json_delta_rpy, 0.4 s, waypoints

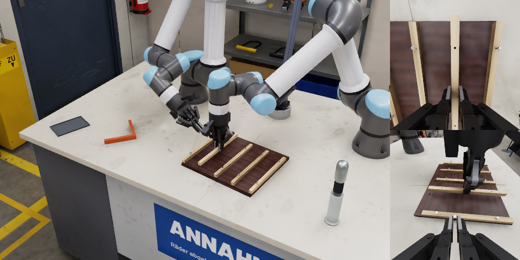R 385 -190 82, 1 78 -62, 100 -1 0, 6. L 422 -71 62, -1 0 -100, -10 -99 0, 12. Camera 1658 630 1026, -71 -46 -54, -54 84 -2

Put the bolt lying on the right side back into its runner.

{"right": {"position": {"x": 0.1, "y": -0.1, "z": 0.0}}, "left": {"position": {"x": 0.0, "y": -1.7, "z": -8.0}, "rotation": {"roll": -0.2, "pitch": -0.1, "yaw": 0.0}, "grip": 0.00}}
